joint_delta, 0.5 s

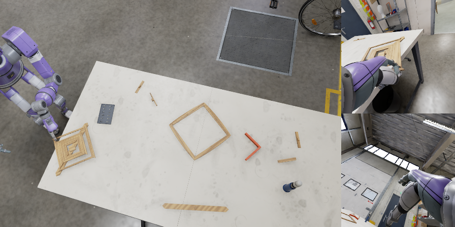R joints 29 103 -37 107 70 71 18, 488 -352 251, 80 56 -20, 17 12 98, 96, tips 15 -12 123, 21 106 124, 4 106 125, -13 107 122. L joints 59 -4 -45 102 4 -88 38, 486 -120 3, -7 -18 -98, -97 24 2, 0, tips 32 -78 95, 29 -105 123, 6 -40 64, -10 -38 59. Torso joints 329. Base. Camera 1535 -103 1689, -26 30 -92, 80 59 -3

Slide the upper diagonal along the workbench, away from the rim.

R500500500499500500501500t500500500i500500500m500500500r500500500 L502499500498502499498500t500500501i500499500m500500500r500500500 B472490500
